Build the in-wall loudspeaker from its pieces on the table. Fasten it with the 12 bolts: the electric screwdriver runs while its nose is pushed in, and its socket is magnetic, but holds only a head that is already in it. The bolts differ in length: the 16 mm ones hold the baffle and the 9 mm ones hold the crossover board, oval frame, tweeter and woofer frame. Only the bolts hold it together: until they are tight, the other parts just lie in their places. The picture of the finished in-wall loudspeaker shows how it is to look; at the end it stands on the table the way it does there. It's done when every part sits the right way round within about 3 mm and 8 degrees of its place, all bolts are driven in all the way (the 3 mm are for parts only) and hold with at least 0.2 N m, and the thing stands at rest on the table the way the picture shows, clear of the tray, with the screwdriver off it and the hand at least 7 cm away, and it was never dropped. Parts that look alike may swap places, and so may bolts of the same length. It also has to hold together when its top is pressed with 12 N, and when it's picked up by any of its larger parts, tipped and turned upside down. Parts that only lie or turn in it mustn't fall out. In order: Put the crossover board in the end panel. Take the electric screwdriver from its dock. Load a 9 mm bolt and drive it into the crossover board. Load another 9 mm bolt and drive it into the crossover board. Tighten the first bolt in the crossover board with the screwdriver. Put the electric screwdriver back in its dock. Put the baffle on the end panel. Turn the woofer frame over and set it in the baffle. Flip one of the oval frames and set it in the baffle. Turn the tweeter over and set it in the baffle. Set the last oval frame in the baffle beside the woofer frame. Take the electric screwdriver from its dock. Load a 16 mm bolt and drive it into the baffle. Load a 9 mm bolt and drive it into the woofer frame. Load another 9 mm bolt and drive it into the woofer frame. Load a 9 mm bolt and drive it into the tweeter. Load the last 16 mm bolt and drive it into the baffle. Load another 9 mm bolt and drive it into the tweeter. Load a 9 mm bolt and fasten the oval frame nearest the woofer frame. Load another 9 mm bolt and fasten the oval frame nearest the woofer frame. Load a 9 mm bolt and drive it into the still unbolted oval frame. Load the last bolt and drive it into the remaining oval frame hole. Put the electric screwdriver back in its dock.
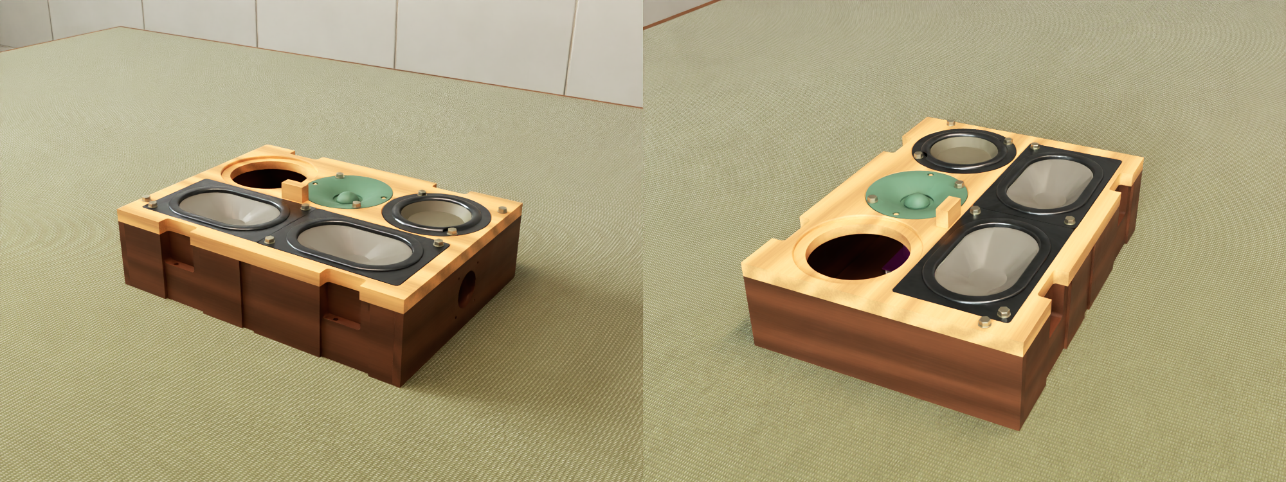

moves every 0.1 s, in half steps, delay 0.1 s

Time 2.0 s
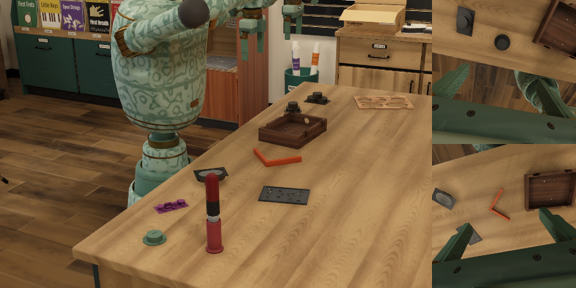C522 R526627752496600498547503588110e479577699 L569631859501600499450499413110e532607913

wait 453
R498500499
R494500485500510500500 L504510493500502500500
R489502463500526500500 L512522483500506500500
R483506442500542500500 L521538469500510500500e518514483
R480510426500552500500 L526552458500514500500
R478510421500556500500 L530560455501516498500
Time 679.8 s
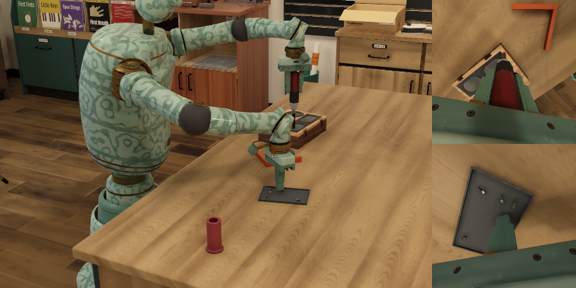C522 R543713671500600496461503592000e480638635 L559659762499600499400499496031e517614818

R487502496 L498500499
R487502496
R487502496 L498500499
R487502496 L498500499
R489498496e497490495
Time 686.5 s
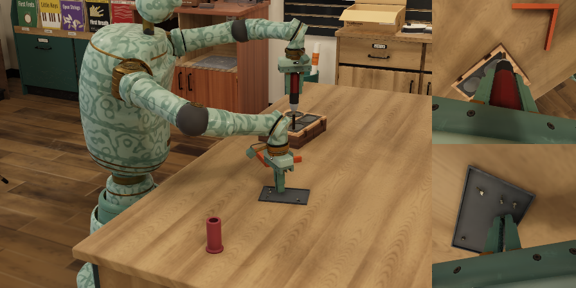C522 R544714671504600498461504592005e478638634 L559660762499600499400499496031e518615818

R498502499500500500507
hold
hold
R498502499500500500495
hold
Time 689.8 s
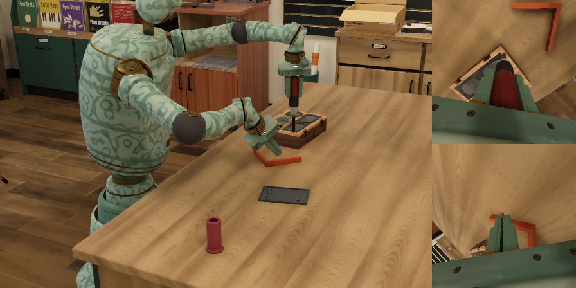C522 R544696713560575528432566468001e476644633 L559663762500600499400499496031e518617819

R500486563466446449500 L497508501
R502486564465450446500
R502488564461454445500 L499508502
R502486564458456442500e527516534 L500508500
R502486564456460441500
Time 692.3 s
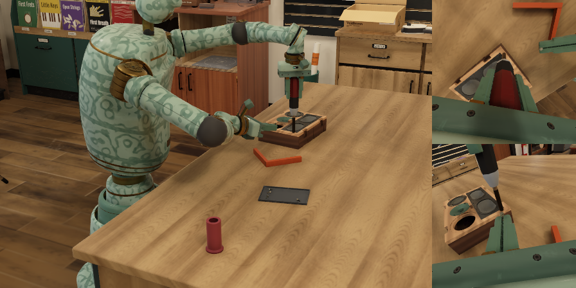C522 R544691750584522550551500414001e490655654 L559664762500600499400500496031e518618819

hold
hold
hold
hold
hold
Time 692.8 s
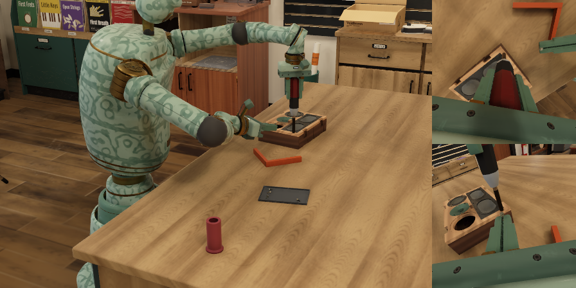C522 R544691750584522550551500414001e490655654 L559664762499600499400499496031e518618819

hold
hold
hold
hold
hold
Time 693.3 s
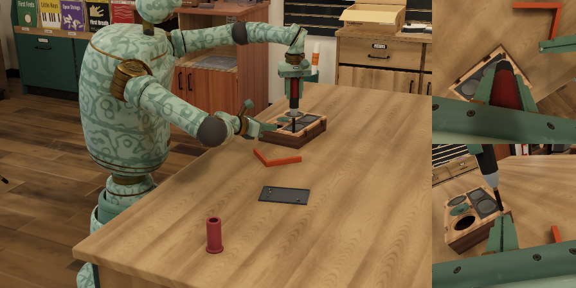C522 R544691750584522550551500414001e490655654 L559664762499600499400499496031e518618819

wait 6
L498502499
L498494499
L498492499
L498488499
L498472499
L494454498500498500500
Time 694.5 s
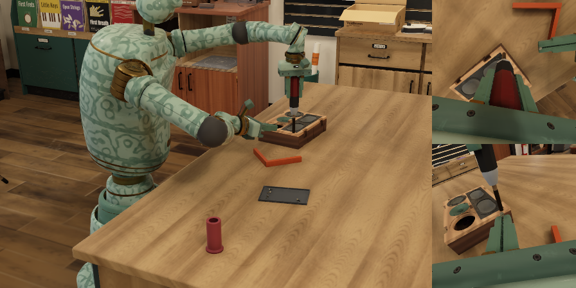C522 R544691750584523550551500414001e490655654 L560663762499600499400499496031e518616818

L484452491500484500500
L477456482500468500500
L468460475500456500500
L462462468500450500500
L460464468502446501500
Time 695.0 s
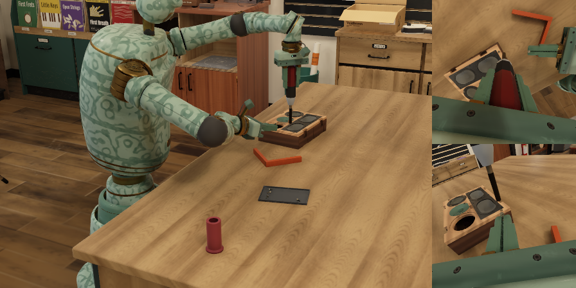C522 R544691750584522550551500414001e490654654 L555652758499600499403499475031e516608817

L461466470502446501500
L461466470500448500500
L463470473500452500500
L475486481500466500500
L487502489500482500500
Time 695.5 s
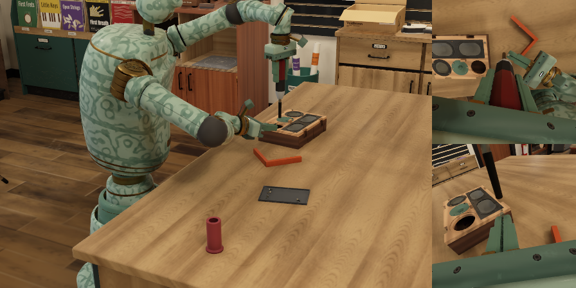C522 R544691750584522550551500414001e490654654 L544644748500600500428499430031e512596812

L495508496500492500500
L496504499
L496500499
hold
hold
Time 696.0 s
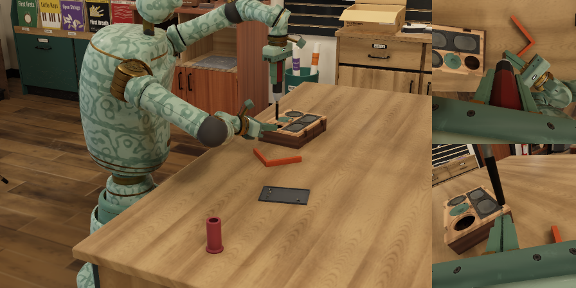C522 R544691750584522550551500414001e490655654 L543645747500600500432499426031e512596812

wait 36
L495502503
L492510504
L492514504
R497496501 L495510503
L497504501
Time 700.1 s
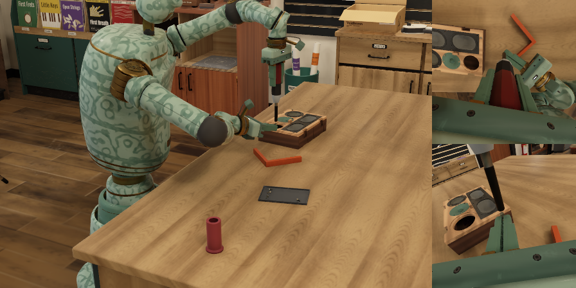C522 R544691750584522550551500414001e490655654 L542648747500600500432499427031e513597813

L498500499
L498500499
hold
L497500501500506500500
L497500501500514500500
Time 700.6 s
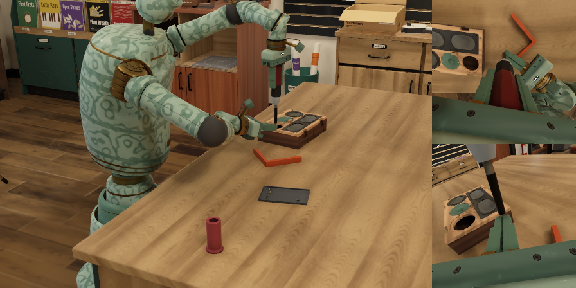C522 R544691750584523550551500414001e490654654 L542649747500600500431499428031e513598813

L498502499500528500500
L501502498500544500500
R500496500 L500502500500554500500
L499500502498558499500
L497500503498560499500
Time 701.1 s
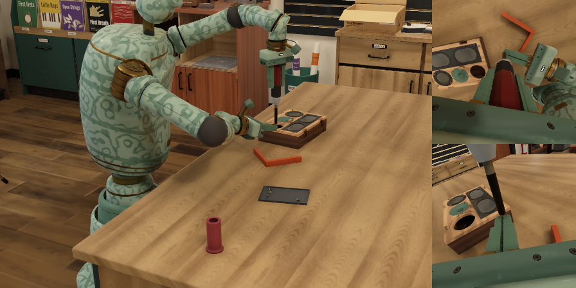C522 R544691750583523550551500414001e490654654 L542649748499600500408499460031e515602813

L496500501500560500500
L496502499500558500500
L497502497500558500500
L499502497500558500500
L500502500500558500500
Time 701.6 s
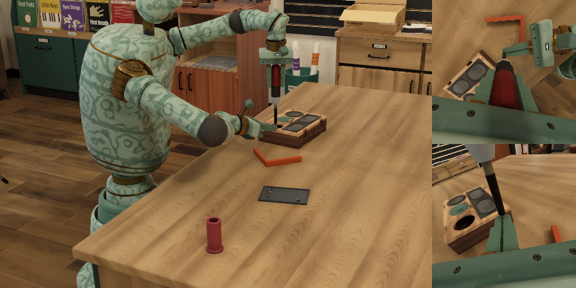C522 R544691750584523550551500414001e490654654 L542649749499600500401499514031e516607813

L499502502498558499500
L497502503498558499500
L497500501500558500500
L496502499500558500500
L496502499498560499500
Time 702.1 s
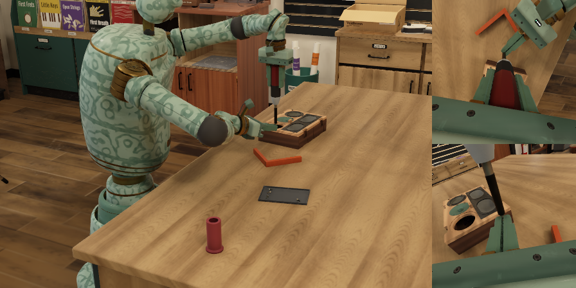C522 R544691750584523550551500414001e490654654 L543649750499600501423499563031e517613813

L496502499498560499500
L498502499500558500500
L498502499500558500500
L498500499497544501500e503528497
L497498501497522501500
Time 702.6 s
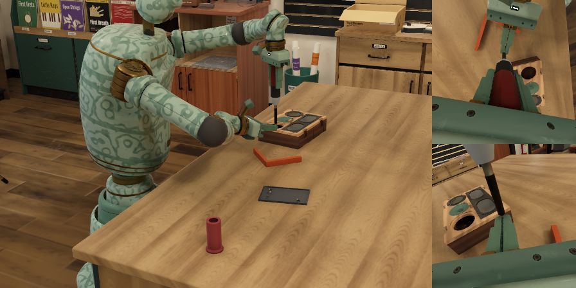C522 R544691750584523550551500414001e490654654 L543650750500600501461499592031e518617813

hold
L496496499
L498496499500500500500
hold
hold
hold
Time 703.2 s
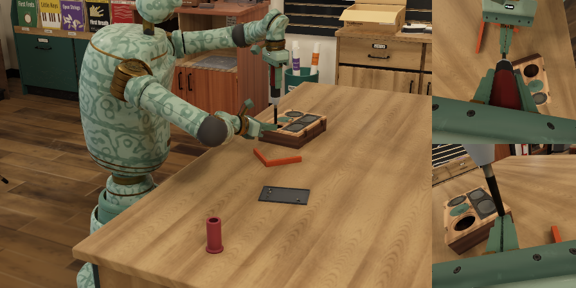C522 R544691750584522550551500414001e490654654 L544649750500600501466499594031e518619812

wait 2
L498494499
L498490499
L498486499
L498482499498496499500
L498486499498478499500
L500492500500458500500
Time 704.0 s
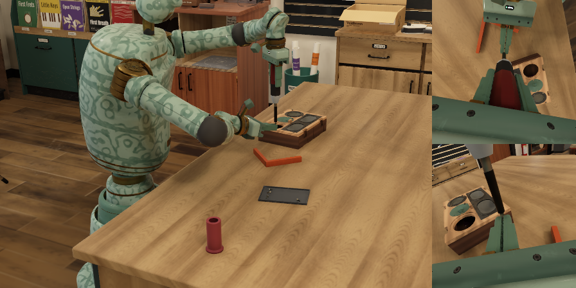C522 R544691750584522550551500414001e490654654 L543647750500600501465499594031e518618812

L500496500500448500500
L500496500500444500500
L500494500500444500500
L500494500500446500500
L498494499500446500500
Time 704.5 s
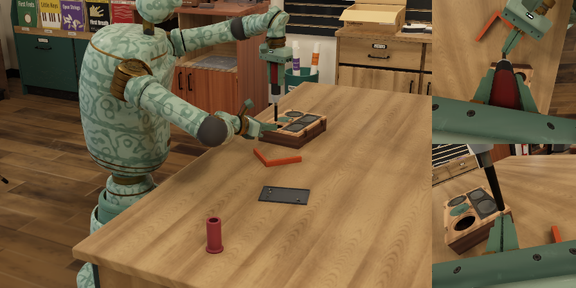C522 R544691750584522550551500414001e490654654 L543647750499600500423499564031e517610813

L500494500500446500500
L500494500500446500500
L498494499498446499500
L498494499498446499500
L500494500500446500500
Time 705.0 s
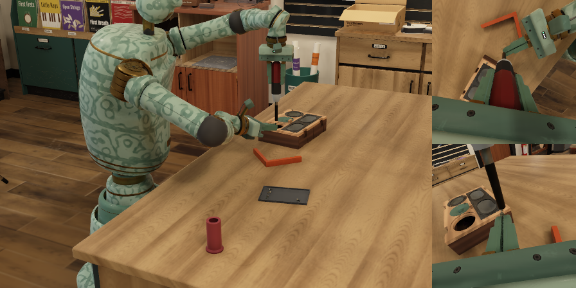C522 R544691750584522550551500414001e490654654 L543646749500600499402500518031e515605814

L500494500500446500500
R498500499 L500494500500446500500
L498494499500446500500
L498496499500446500500
L500494500500446500500
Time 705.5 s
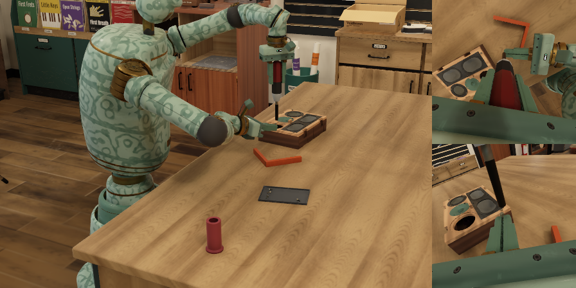C522 R544691750584522550551500414001e490654654 L543646748500600499405499468031e513599813

L500494500500446500500
L500494500500446500500
L500496500500450500500
L498496499500470500500
L498496499500490500500
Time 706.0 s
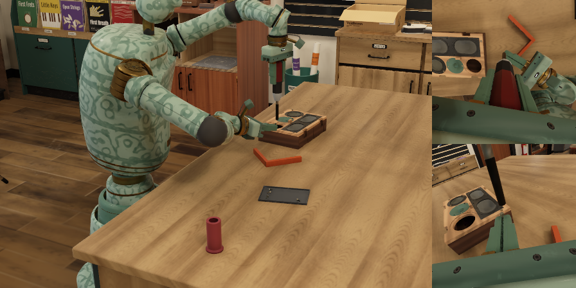C522 R544691750584522550551500414001e490654654 L543646747500600499431499428031e512595812

hold
L500496500500500500500
L498496499
hold
L497496501
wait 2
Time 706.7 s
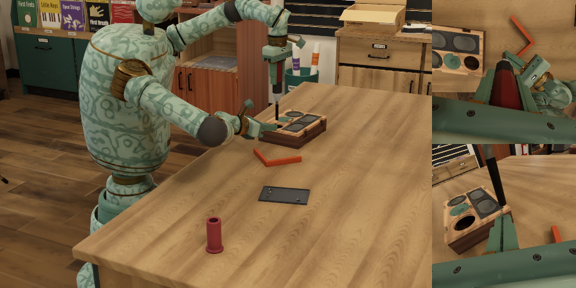C522 R544691750584522550551500414001e490654654 L543646747500600499432499427031e512595812

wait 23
L495504503
L490512505
L492514506
L495508503
L497502501
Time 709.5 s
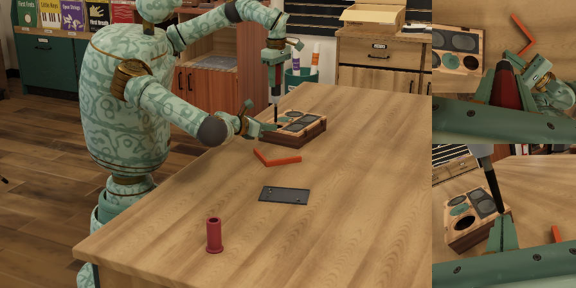C522 R544691750584522550551500414001e490654654 L542648748500600499432499427031e512595813

L497500501
L498500499
L498500499
L498498499500508500500
L498498499500520500500
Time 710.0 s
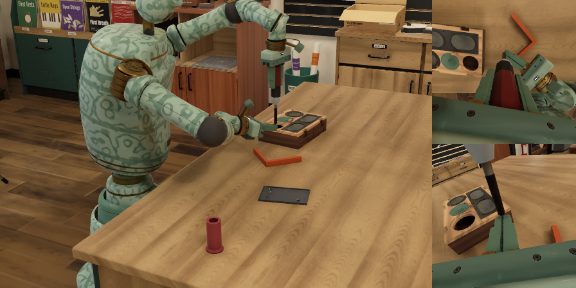C522 R544691750584523550551500414001e490654654 L542649748500600499432499427031e512596813

L500500500500536500500
L500500500500550500500
L499498502498556499500
L499498504498558499500
L497498501500558500500
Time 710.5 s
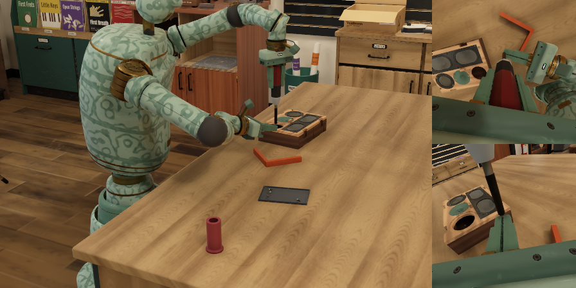C522 R544691750584523550551500414001e490654654 L542649749499600499406499465031e514601814

R498496499 L496500499500558500500
R498496499 L497500497500558500500
L497500497500558500500
L499500497500558500500
L500500500500558500500
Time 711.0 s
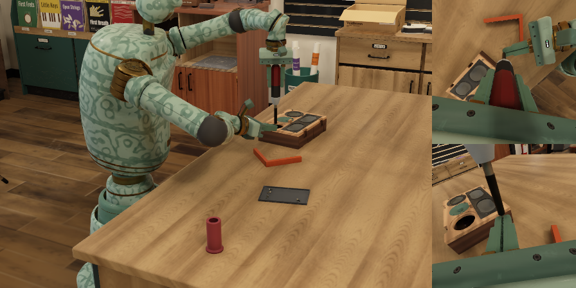C522 R544691750584523550551500414001e490654654 L542649749499600500401499514031e516605814

L500498500498556499500
L497498501498556499500
L496498501498558499500
L496500499500558500500
L498498499500558500500e506530496
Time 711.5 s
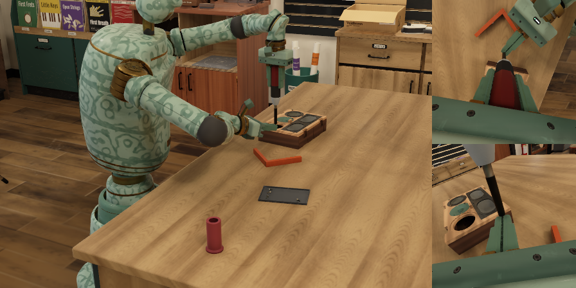C522 R544691750584523550551500414001e490654654 L543650750499600501426499567031e517612814

L498498499500558500500
L498498499498558499500
L498498499498554499500
L498496499499536502500
hold
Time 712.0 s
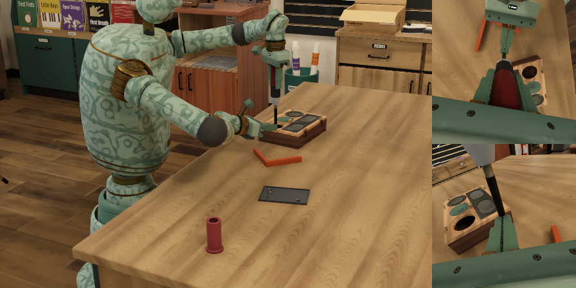C522 R544691750584523550551500414001e490654654 L544649750499600501466498594031e518618812

L498496499498502499500
hold
hold
hold
hold
hold
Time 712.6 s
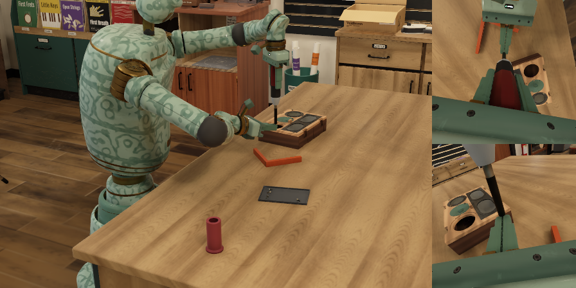C522 R544691750584522550551500414001e490654654 L544649750499600501466499594031e518618812

hold
L498494499
L498492499
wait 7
R497502501500500500514
R500502500500500500509
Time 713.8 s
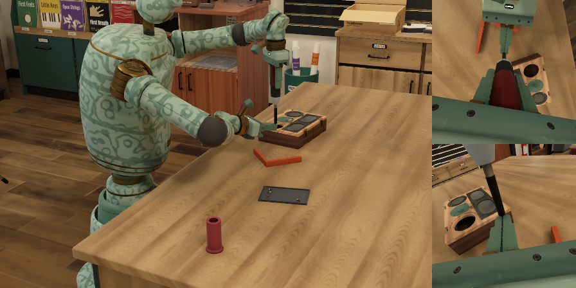C522 R544691750584522550551500414001e490654654 L544649750499600501466498594031e518618812

R500500500
hold
L497496501
R494496498 L498484506500496500500
R489496496 L499472515500488500500
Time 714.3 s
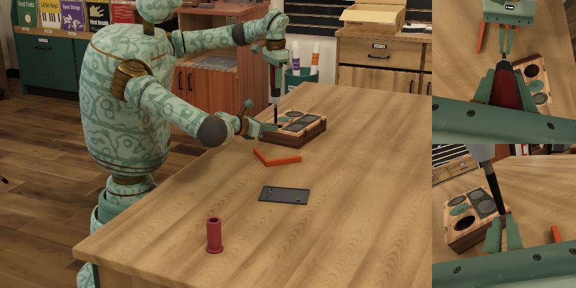C522 R544691750584522550551500414009e490655654 L544649750499600501466499594031e518617813

R482494492 L503480535500472500500
R477492488 L507498555500456500500
R477492488 L509510568500448500500
R480494489501500503500 L510512571500446500500
R487498475516510520500e486494479 L510510571500444500500
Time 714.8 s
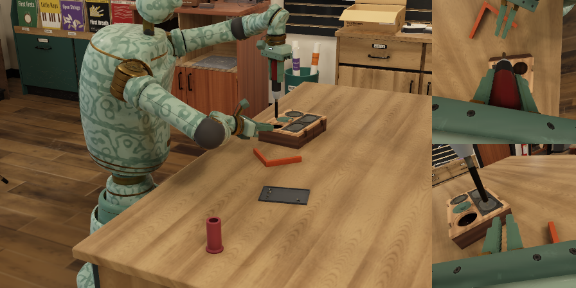C522 R539690748584522550551500414009e488655651 L545647761499600500440500580031e517614823

R497504459537520542500 L508510570502444501500
R499508451548526552500 L508510570502446501500
R498508449551528557500 L508510570500446500500
R498506449549534556500 L509510568500446500500
R499506447547538556500e475486468 L509510568500444500500e479504550
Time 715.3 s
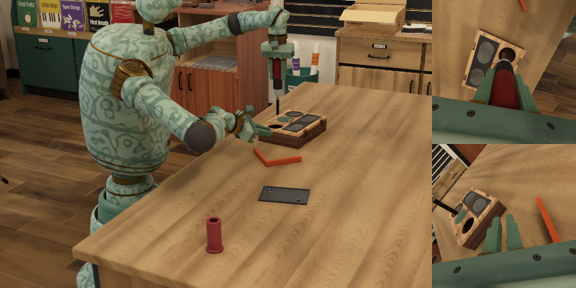C522 R538691737580540545522549416009e480653640 L547652781500600500406500534031e511613843

R498508449547542556500 L508512566500448500500
R498508449546544553500 L506518559500452500500
R497508446542548552500 L505524537500470500500
R497508444540552551500 L501528515
R499508447538554551500e489478484 L499520504502498501500
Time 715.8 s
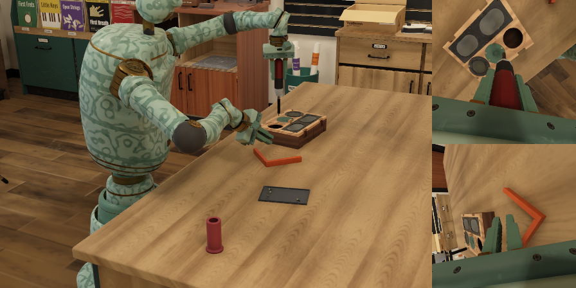C522 R538691723571561534460575448009e473650633 L549657795500600499400500496031e507616852

R499508447536556550500 L498508499
R497504446533560547500
R495506446529562545500
R497506446525564544500
R497504446524566542500
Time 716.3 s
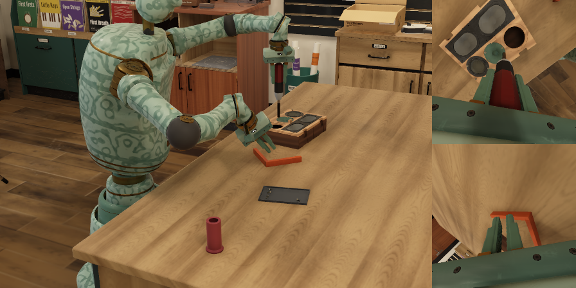C522 R539693710557579524419558500009e471646630 L549660795500600500400500495031e507616851

R497504446522570541500
R497504446519572538500
R497504444515572537500
R495506446511572535500
R495504446508576534500e512472502
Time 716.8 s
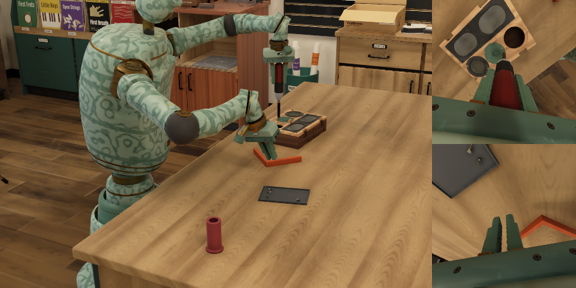C522 R540695693535593511425521563009e471641629 L549660795500600500400500496031e507616851

R495502446504578531500
R497502446501578528500
R495506450498576527500
R495518458497562522500
R497532472498542514500
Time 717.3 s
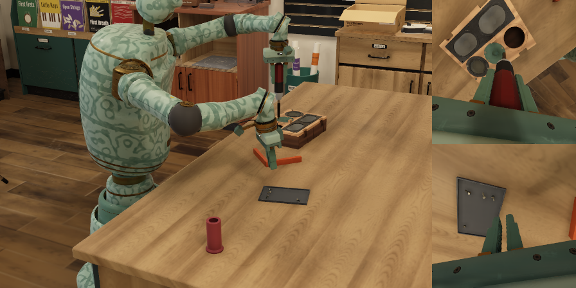C522 R538698676508600498488503599009e475635630 L549660795500600500400500496031e508617851

R497540484499520508500
R497540495
R498528499500500500500
R500512500
hold
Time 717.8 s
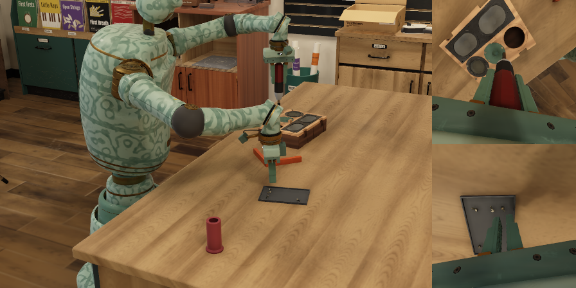C522 R538707672502600497502503600009e475638631 L549660795499600500400499496031e508617851

hold
hold
hold
hold
hold
hold
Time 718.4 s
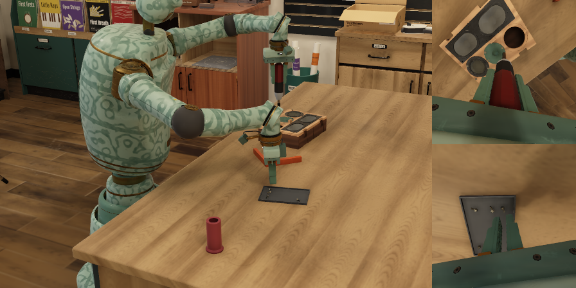C522 R538707672503600497502503600009e475639631 L549660795499600500400499496031e508617851

hold
hold
hold
hold
hold
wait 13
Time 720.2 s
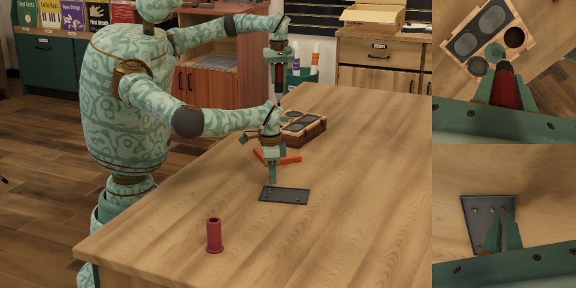C522 R538707672503600497502503600009e475639631 L549660795499600500400499496031e508617851

hold
hold
hold
hold
hold
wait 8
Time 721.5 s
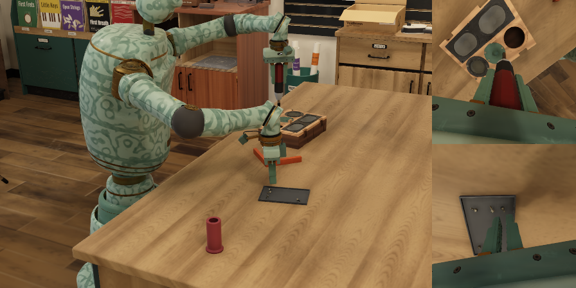C522 R538707672503600497502503600009e475639631 L549660795500600500400499496031e508617851

hold
hold
hold
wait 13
R497506501500504500500 L497498503
R497518501500508500500 L493498508
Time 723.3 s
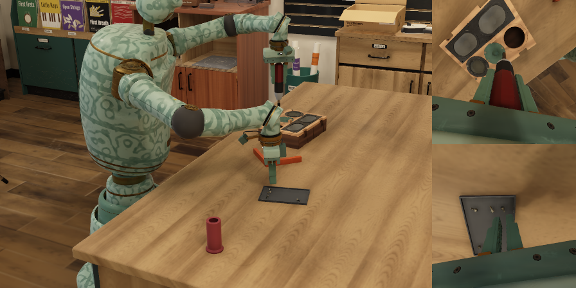C522 R538707672503600497502503600009e475639631 L549660795500600500400499496031e508617851

R500524500501510498500 L492500510
R500520500 L496500507
R497516501 L499500504
R497510501
R498508499 L497498501
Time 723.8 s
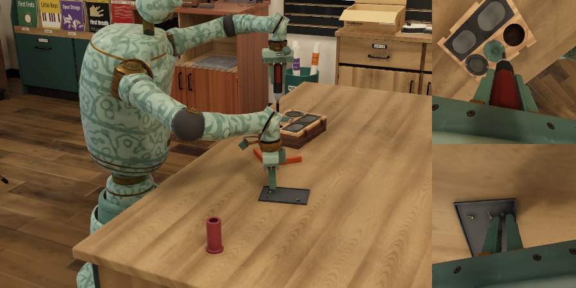C522 R538713673503600497507503600009e475641632 L548661796499600500400499496031e507617853

R498508499 L497498501
R498506499 L498500499
hold
R498500499500500500503
R498500499500500500503 L498498499
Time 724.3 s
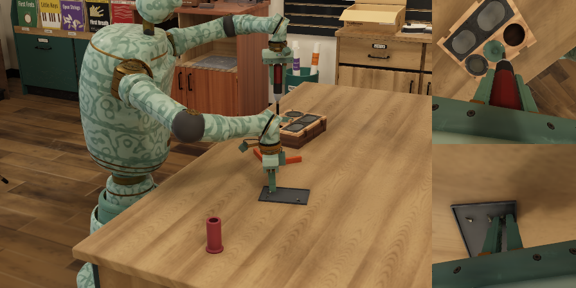C522 R538714673503600497507503600009e475642632 L548661796500600500400499496031e507617853

R498500499500500500488 L497500501
L499500502
L500500500
hold
hold
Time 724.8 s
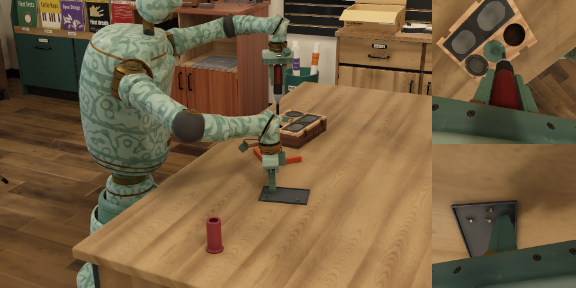C522 R538714672503600497507503600000e475642632 L548662797499600500400499496031e507618853

hold
hold
R500500500500500500514
R500500500500500500509
hold
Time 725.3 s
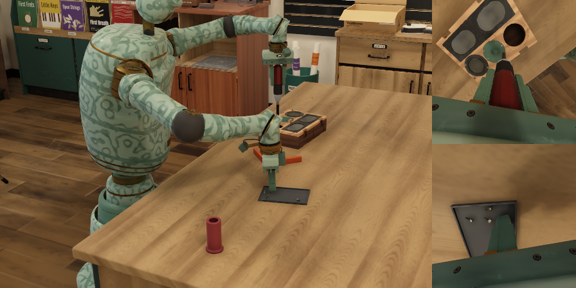C522 R538714672503600497507503600013e475642632 L548662796500600500400500496031e507618853

hold
R497498501
R499486502
R500472500
R500466500
